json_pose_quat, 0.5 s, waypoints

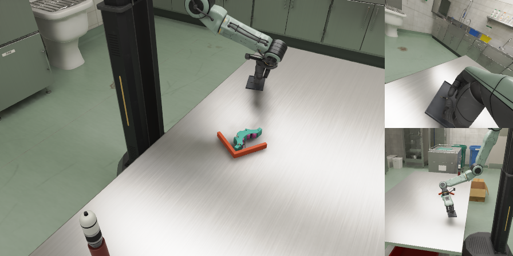R 416 162 775, -19 0 -98, -21 98 4, 0, tips 22 43 129, 24 70 130, 8 53 90, -13 48 80. Base. Camera 694 -1130 1542, -33 71 -63, 91 41 -1
{"arm": {"position": [0.416, 0.162, 0.775], "rotation": [0.093, 0.108, -0.990, -0.010], "gripper": 0.000, "thumb": [0.022, 0.043, 0.129], "index": [0.024, 0.070, 0.130], "middle": [0.008, 0.053, 0.090], "ring": [-0.013, 0.048, 0.080]}, "base": [0.000, 0.000, 0.000]}

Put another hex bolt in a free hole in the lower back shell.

{"arm": {"position": [0.409, 0.165, 0.771], "rotation": [0.096, 0.111, -0.989, -0.004]}}
